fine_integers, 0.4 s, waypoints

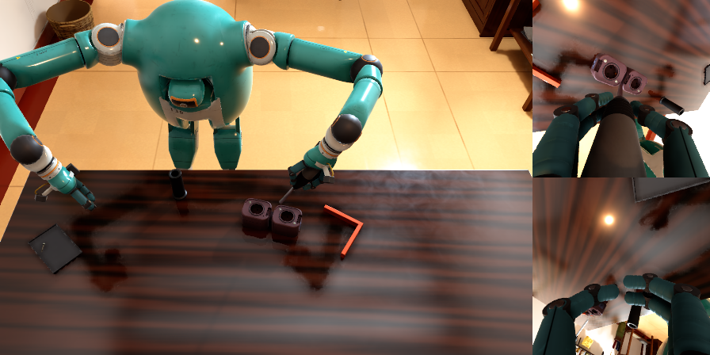R 525 -231 913, 8 46 -89, -75 -55 -35, 5, tips 0 -11 127, 12 11 129, -12 11 129. L 464 348 957, -1 -43 -90, 19 -89 42, 24, tips 0 20 145, 12 -19 147, -12 -23 147. Base. Camera 1255 255 1935, -64 0 -77, -1 100 1
52466,-23143,91333,-24188,11325,1749,521,0,-1136,12701,1152,1063,12855,-1151,1127,12864,46351,34793,95665,26914,2548,-760,2359,0,1960,14476,1152,-1913,14706,-1151,-2304,14682,0,0,0

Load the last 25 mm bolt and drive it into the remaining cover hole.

54368,-29124,88983,-20744,19163,2571,980,0,-1436,12901,1152,1263,13055,-1152,1348,13096,46333,34802,95798,26930,2546,-752,814,0,150,13685,1152,-327,14112,-1152,-628,14084,-53,62,1
